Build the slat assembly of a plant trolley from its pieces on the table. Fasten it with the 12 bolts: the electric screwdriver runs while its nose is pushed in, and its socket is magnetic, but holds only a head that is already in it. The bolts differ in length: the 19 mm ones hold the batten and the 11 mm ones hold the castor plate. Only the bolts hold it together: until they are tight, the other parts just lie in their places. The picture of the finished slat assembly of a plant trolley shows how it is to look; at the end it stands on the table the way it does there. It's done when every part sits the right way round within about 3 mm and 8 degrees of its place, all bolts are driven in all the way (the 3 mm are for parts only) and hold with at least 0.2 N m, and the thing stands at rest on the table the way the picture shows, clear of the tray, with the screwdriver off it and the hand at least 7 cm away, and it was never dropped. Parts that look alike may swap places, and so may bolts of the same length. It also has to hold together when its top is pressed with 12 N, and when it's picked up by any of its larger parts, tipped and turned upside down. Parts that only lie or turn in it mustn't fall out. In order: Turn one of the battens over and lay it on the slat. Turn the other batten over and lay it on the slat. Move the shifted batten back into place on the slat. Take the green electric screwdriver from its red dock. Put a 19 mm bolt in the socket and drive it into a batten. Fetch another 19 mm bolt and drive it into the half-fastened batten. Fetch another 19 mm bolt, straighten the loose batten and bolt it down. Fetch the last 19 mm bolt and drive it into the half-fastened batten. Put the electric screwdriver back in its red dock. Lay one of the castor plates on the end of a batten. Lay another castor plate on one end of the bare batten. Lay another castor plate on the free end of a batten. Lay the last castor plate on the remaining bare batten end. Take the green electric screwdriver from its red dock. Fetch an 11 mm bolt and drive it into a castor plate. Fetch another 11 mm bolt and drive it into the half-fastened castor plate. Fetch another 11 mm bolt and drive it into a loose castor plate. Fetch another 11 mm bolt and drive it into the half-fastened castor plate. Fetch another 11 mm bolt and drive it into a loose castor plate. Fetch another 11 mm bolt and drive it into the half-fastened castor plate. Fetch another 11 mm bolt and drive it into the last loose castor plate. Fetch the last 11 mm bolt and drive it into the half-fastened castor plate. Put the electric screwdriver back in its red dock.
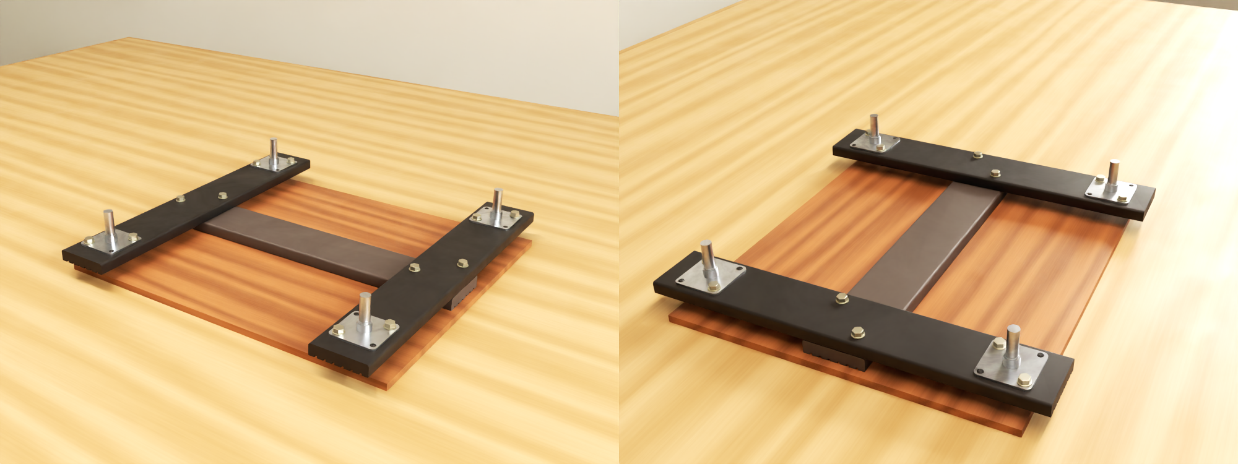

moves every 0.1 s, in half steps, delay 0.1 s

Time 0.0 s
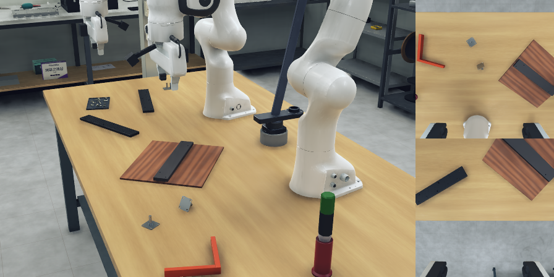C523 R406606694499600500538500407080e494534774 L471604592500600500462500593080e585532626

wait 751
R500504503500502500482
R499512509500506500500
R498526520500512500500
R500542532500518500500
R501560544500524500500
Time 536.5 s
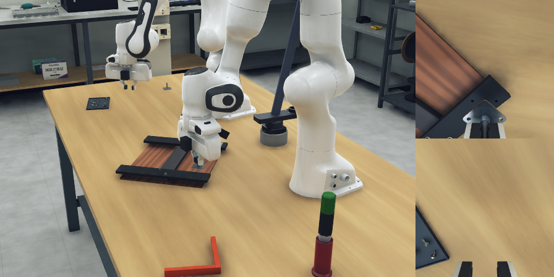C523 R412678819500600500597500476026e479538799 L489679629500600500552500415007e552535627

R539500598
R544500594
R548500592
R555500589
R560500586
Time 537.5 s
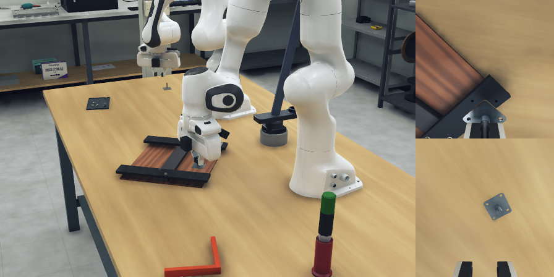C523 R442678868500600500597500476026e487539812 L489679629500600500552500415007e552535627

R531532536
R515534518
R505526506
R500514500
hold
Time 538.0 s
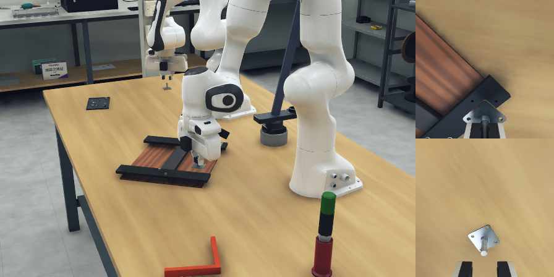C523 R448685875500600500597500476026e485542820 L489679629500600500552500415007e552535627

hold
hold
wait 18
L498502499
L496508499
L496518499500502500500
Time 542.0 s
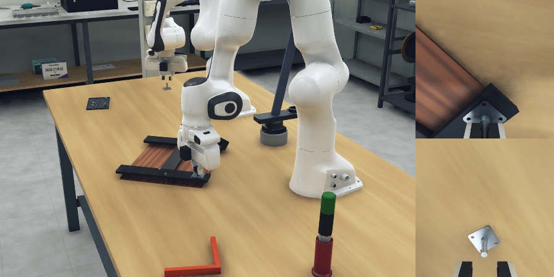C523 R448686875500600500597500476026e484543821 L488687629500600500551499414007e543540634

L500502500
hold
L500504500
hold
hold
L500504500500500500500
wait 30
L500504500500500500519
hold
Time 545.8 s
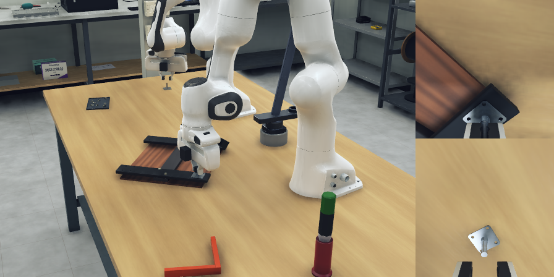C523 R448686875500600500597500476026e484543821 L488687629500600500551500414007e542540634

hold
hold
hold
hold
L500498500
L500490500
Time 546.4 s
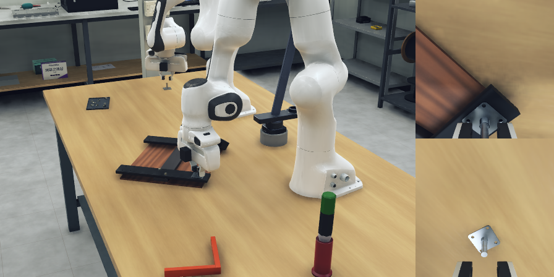C523 R448686875500600500597500476026e484543821 L488688629500600500551500414026e542540634

L500480500
L500466493500498500500
L503454485500496500500
L511464454500490500500
L519484421501484498500
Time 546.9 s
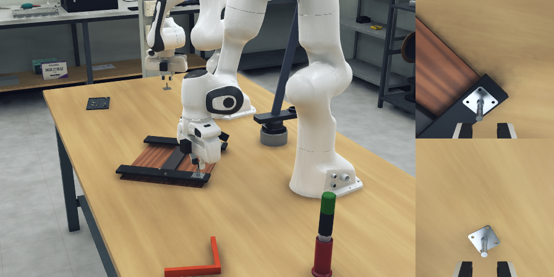C523 R448686875500600500597500476026e484543821 L489680626500600499553500415026e550536629

L525498398501480498500
L522500396500478500500
L520500394500478500500
L520500394500478500500
L520500394500478500500
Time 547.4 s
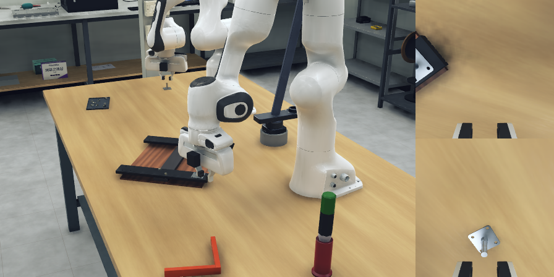C523 R448686875500600500597500476026e484543821 L494679599500600501568500427026e554535618

L520502394498478499500
L520502394498478499500
L520500394497478500500
L522500396497478500500e469510495
L520500394498478499500
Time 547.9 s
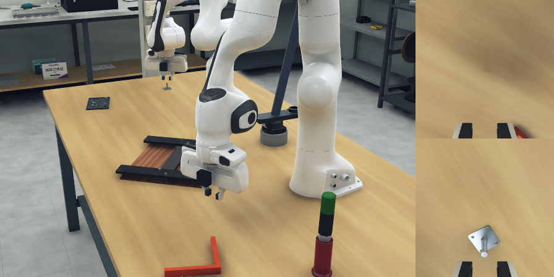C523 R448686875500600500597500476026e484543821 L500678571500600501581500442026e552536613

L520500394498478499500
L520502394498478499500
L520500394498478499500
L520500394499478502500e460524474
L521498393499478502500
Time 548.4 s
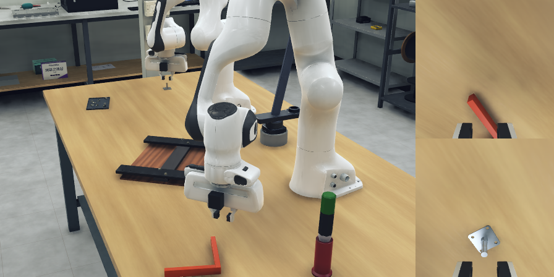C523 R448686875500600501597500476026e484543821 L506678542500600501592500460026e542540608

L522500396498480499500
L520498394498480499500
L519500396500478500500e465534459
L522498396499478502500
L522500396497480500500
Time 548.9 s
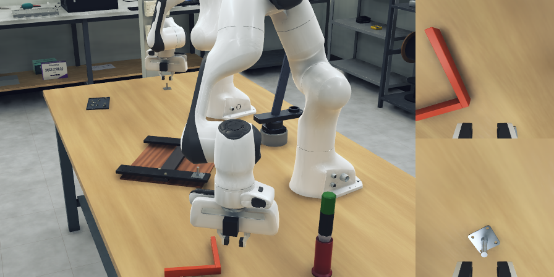C523 R448686875500600501597500476026e484543821 L511678514500600501598500479026e532548598

L522500396497480500500e476542451
L520504399500480500500
L516514421499482502500
L511530449499488502500
L504534476
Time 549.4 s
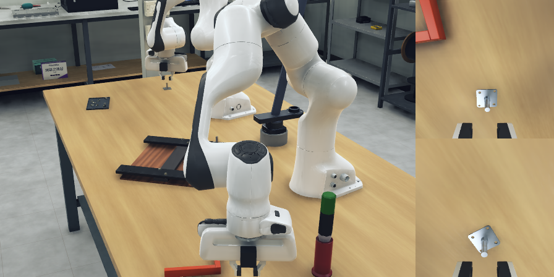C523 R448686875500600500597500476026e484543821 L516680489500600501600500497026e526560585

L502528490
L498516499497500500500
hold
hold
hold
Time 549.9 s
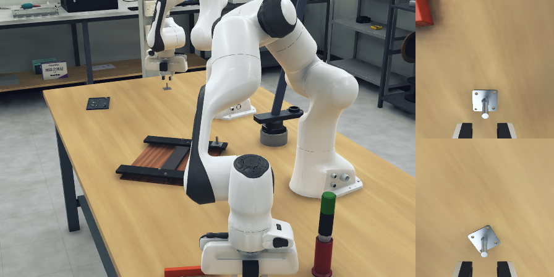C523 R448686875500600500597500476026e484543821 L517686487500600500600500498026e525564580

hold
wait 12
L500506500
L502512501
L503518500500498500500
L501518498
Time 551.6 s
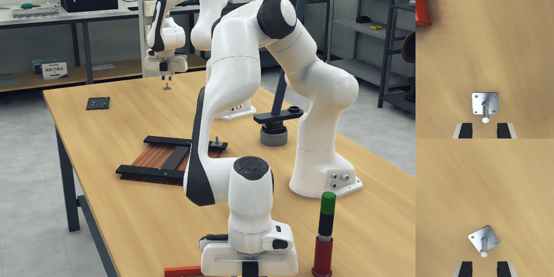C523 R448686875500600500597500476026e484543821 L517687487500600500600500498026e524565580

L500520500e491514496
L500520500
L500518500
L501514498
L499512502
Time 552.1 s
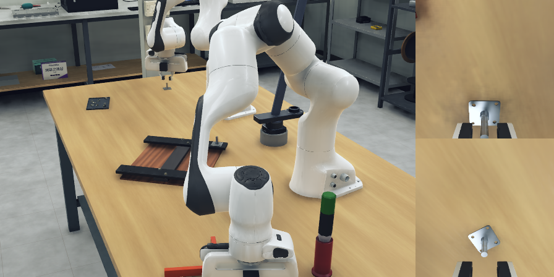C523 R448686875500600500597500476026e484543821 L517692487500600500600500499026e523568578

hold
L500502500
L500500500500500500474
hold
hold
hold
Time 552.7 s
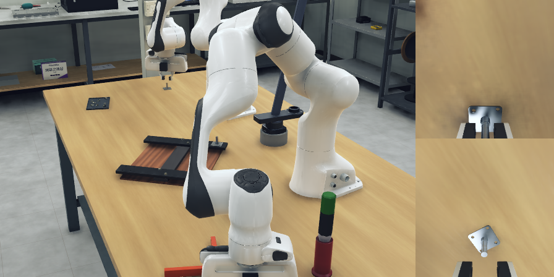C523 R448686875500600500597500476026e484543821 L517694487500600500600500498012e523569578

hold
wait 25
L501490498
L501476498
L500454500
L499438502e512464525
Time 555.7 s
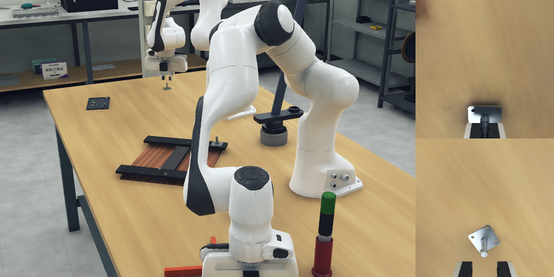C523 R448686875500600500597500476026e484543821 L517691487500600500600500498007e523568578

L497422505
L491420513
L476438542500502500500
L461466570501504498500e509460557
L451486588501504498500
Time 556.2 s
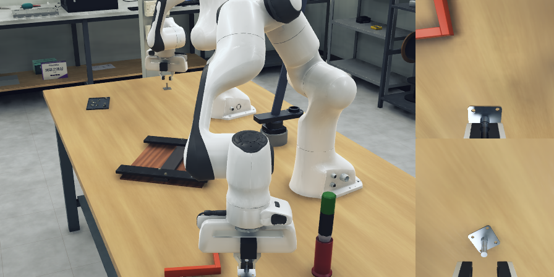C523 R448686875500600500597500476026e484543821 L515673491499600500600501498007e529556588

L449496594501504498500
L448500595500504500500e510474551
L448502595501506498500
L449500594
L449500594502504501500
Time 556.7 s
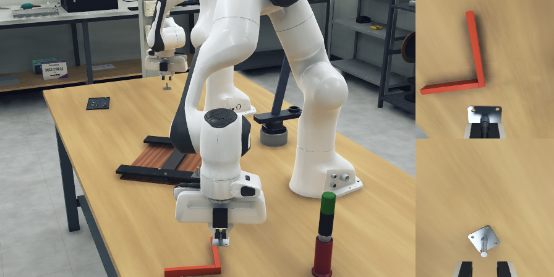C523 R448686875500600500597500476026e484543821 L502671516500600500600500494007e532547603

L448500595502506501500e515484542
L448502595
L447504593500504500500
L449504591500504500500
L447502593500506500500
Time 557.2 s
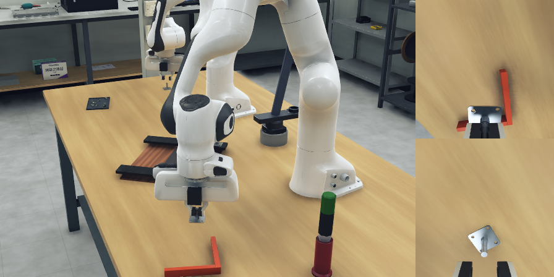C523 R448686875500600500597500476026e484543821 L488671541500600500600500491007e536543613

L448500595e506494533
L449502594501504498500
L449502594501506498500
L449500594
L448498595502504501500e501500533
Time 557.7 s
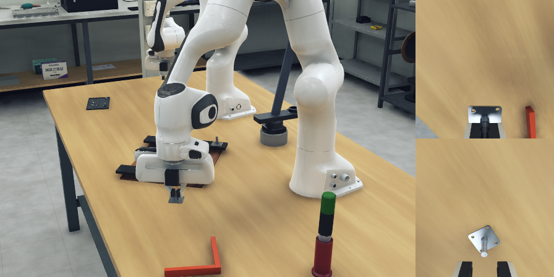C523 R448686875500600500597500476026e484543821 L474672567501600500599499487007e537541622

L449498594502504501500
L451498595500506500500
L452498593
L450498592500504500500e491510538
L450500592502504501500
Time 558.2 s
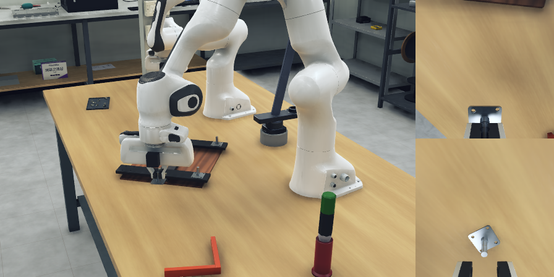C523 R448686875500600501597500476026e484543821 L460671592501600500599499483007e537542630

L447500593502506501500
L447500593
L448498595499504502500e489518541
L449500594499506502500
L447500593502506501500
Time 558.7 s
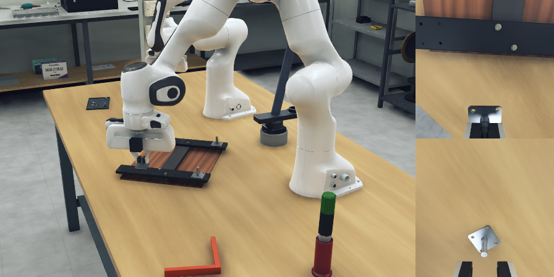C523 R448686875500600501597500476026e484543821 L446671618501600500598499480007e534546640

L449500591502504501500e484526537
L452502589502504501500
L465518568
L477532543
L489534519
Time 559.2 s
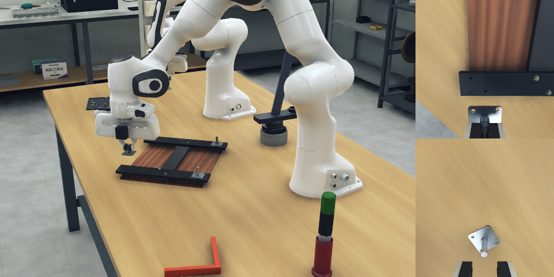C523 R448686875500600501597500476026e484543821 L433673641501600500597499476007e529554650

L497526505
L498516496
hold
hold
hold
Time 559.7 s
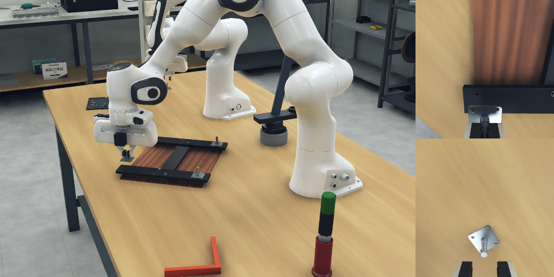C523 R448686875500600500597500476026e484543821 L432679644500600500597500476007e525558652

hold
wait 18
L500504500
L501518498
L501538498503500500500
L503542500e476518488
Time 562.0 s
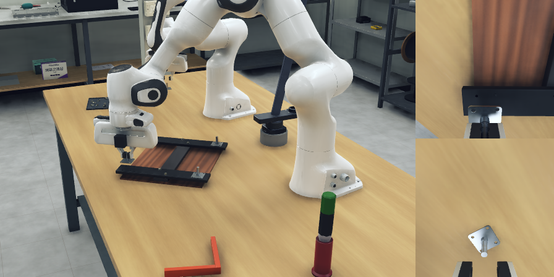C523 R448686875500600500597500476026e484543821 L432682644500600501597500476007e525558652

L503528500503500500500
L500508500
hold
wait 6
L500502500
hold
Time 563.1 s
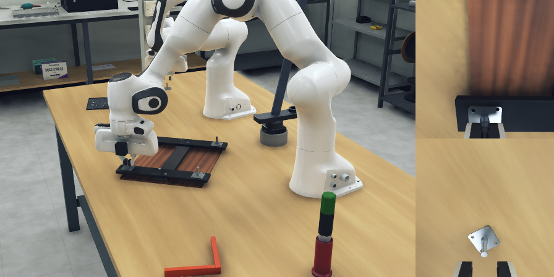C523 R448686875500600500597500476026e484543821 L432687644501600502597500476007e521561650

L500504500
hold
hold
L501502498
hold
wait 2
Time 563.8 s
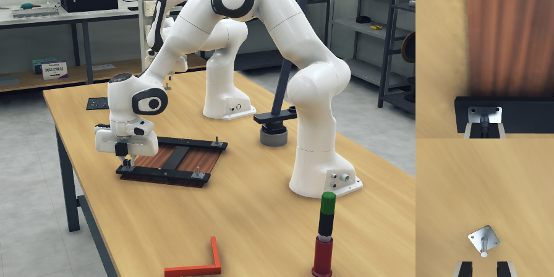C523 R448686875500600500597500476026e484543821 L432687644500600502597500476007e521561650

L500502500
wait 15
R500502500
R498508499
R498516499
R500518500500502500500
R500520500
R500520500
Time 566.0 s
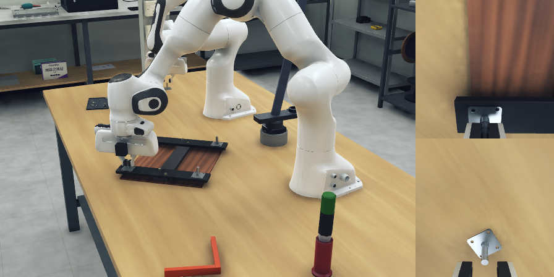C523 R448689875500600500597500475026e483544823 L432687644500600502597500476007e521561650

R500518500
R500516500
R498514499
R500510500
R499504502
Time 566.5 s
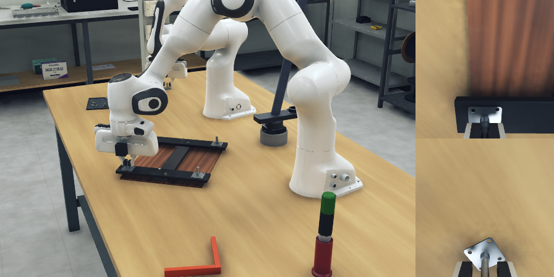C523 R448693874500600500597500475026e480547826 L432687644501600502597500476007e521561650

hold
hold
R500500500500500500474
hold
hold
hold
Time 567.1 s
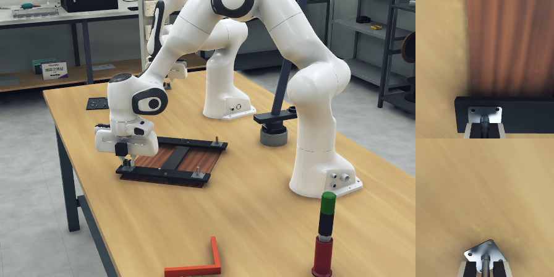C523 R448694875500600500597500475011e480548827 L432687644500600502597500476007e521561650

hold
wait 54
L500502500500500500519
hold
hold
L500502500
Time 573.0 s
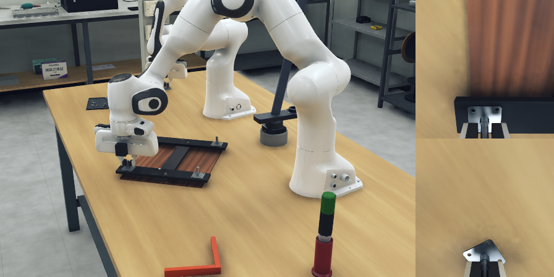C523 R448694875500600500597500475007e480548827 L432687643501600502597500476021e521561650

hold
R500492500 L500490500
R500480500 L500480500500500500524
R500458500 L499462494
R498438499 L503452485500498500500
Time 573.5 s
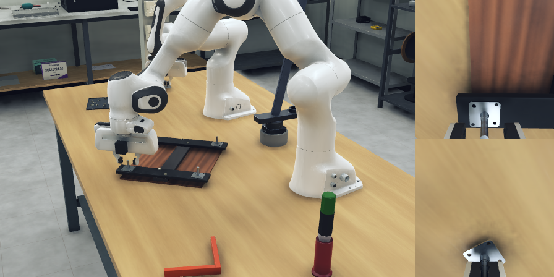C523 R448691875500600500597500475007e481546825 L432685643501600502597500476047e522560650

R498424496 L505456455500492500500
R498420489 L512470420500486500500
R489436463500504500500 L515480398500480500500e506482470
R478460431500506500500 L515480398500480500500
R471484409498506499500 L518480398500482497500
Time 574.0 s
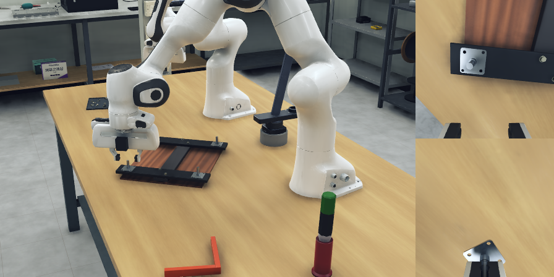C523 R446673869499600501596501472007e492537810 L435675626500600502599501487050e526553643

R468496402498508499500 L521478397498482499500
R467502397498510499500 L526478401500482500500e510486472
R467502397500508500500 L530480401500482500500
R469500398500508500500 L533480401500480500500
R469502398497508500500 L536482403498480499500
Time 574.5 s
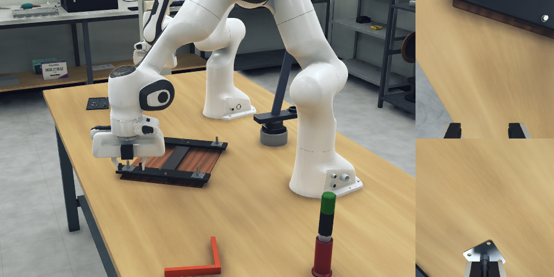C523 R438672842500600501594500465007e495533798 L442670598500600502600500504050e528549635

R469500398497508500500 L539480403498480499500
R471500399499508502500 L544480406498482499500e514488473
R474500398500508500500 L548478407500480500500
R478500399498508499500 L552478412500480500500
R483500395497508500500 L558478411500480500500
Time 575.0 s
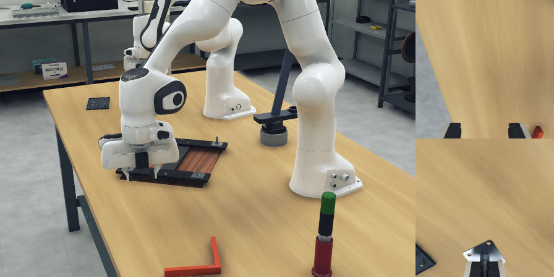C523 R430672814500600501590500456007e497532790 L453664572499600502597500523050e532545626

R487498393499508502500 L559480416498480499500e520488478
R491498394500508500500 L565480418498480499500
R495498396498508499500e507500469 L567478422498480499500
R500500395497508500500 L573478424500480500500
R504500393497508500500 L577480429500480500500
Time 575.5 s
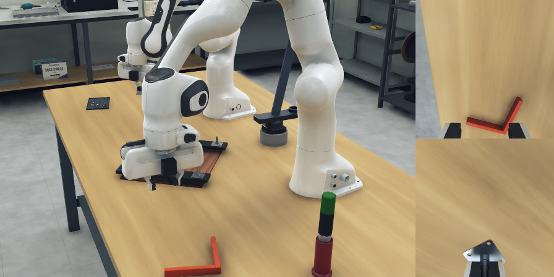C523 R427671786500600501586500449007e499532782 L471658550499600501591500541050e539540618

R510500395500508500500 L577478432498480499500e538486478
R513500397500506500500 L578478437498480499500
R516500397497506500500 L583476441500478500500
R522498396497508500500 L586476443500478500500
R527498395498508499500 L587476449500480497500
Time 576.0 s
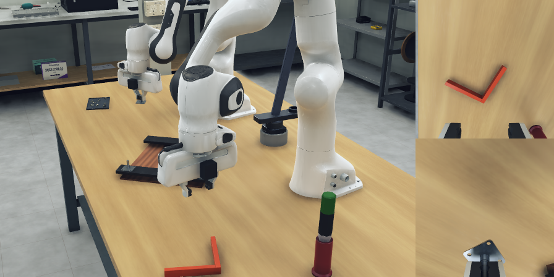C523 R431671758499600501581501442007e502533776 L493652532498600501581501558050e552536610

R531500397498508499500 L591478454500480497500
R531502397498506499500 L593478458500478500500
R531500397497506500500 L597478463500478500500
R532500398497508500500 L598476468498478499500
R532502398498508499500 L599476470498478499500
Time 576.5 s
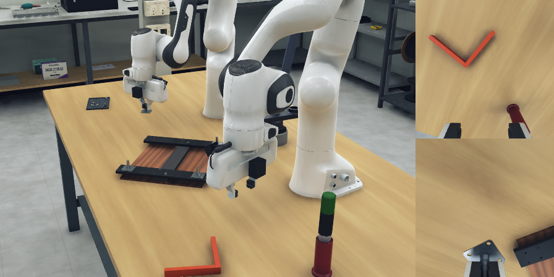C523 R440671730499600501576501435007e501533773 L518646520499600501568500573050e582535599

R531502400498506499500 L600478475501478498500
R529504403498506499500 L601476481501478498500
R522516423498504499500e410520510 L602474486500478500500
R514532449497504498500 L602474491500478500500
R507536473 L592478494501478498500
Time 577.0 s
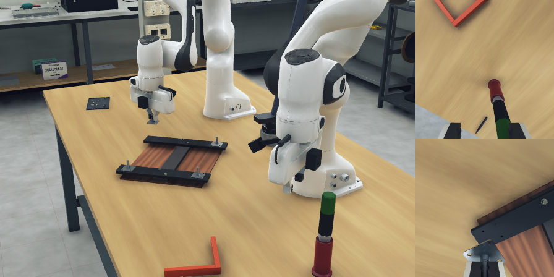C523 R447673707499600501572501431007e487536773 L546639515499600500551501586050e603537605

R501532491497500500500 L579482495501482498500
R498518499 L557488496501488498500
L536492498501492498500
R498500499 L514496500
L504498501
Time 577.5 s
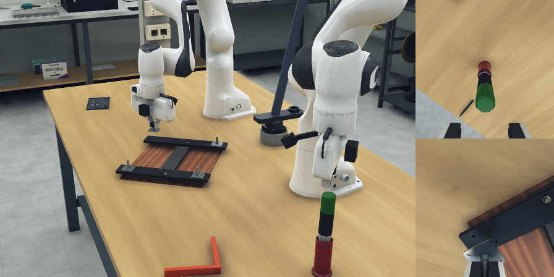C523 R448679705500600500572500430007e476540772 L562635514500600500539500592050e611540613

L500500500498500499500
hold
L500500500500500500500
L500500500
hold
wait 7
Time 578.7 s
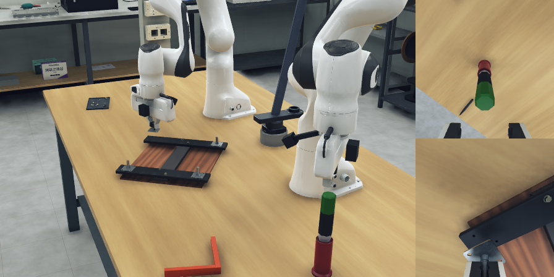C523 R448679705499600500572500430007e476540772 L562635514500600500539500592050e612540614

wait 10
R500504500
R500516497
R500528497498502499500
R502536501
R503532502499502502500
R502518501
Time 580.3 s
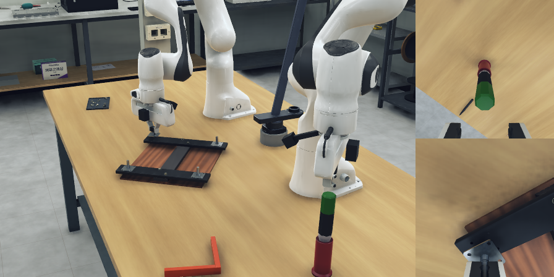C523 R448684704500600499571499429007e470544770 L562635514500600500539500592050e612540614

hold
R500500500
hold
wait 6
R500502500
R500504500
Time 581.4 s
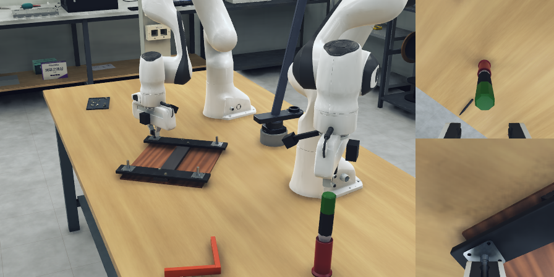C523 R448686705499600499571500429007e469545768 L563635514500600500539500592050e612540614

hold
R500502500
hold
R500502500
hold
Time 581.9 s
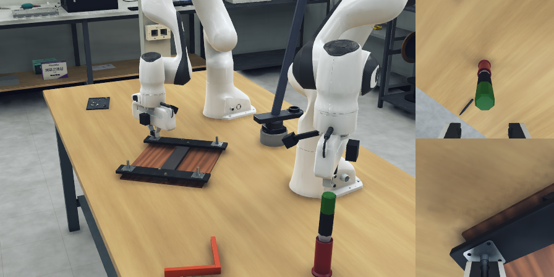C523 R448687704499600499571500429007e468545768 L563635514500600500539500592050e612540614

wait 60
L500502500
L500512500
L499526502500498503500e498500489
L499542502
L500548500499498504500
L500542500
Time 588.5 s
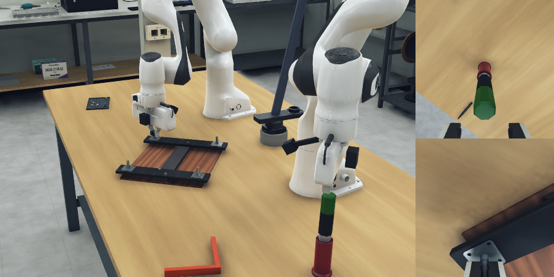C523 R448687704499600499571500429007e468545768 L562640514499600500538500592050e610540612

L500530500
L497522500
L497522500
L499524502
L500524500
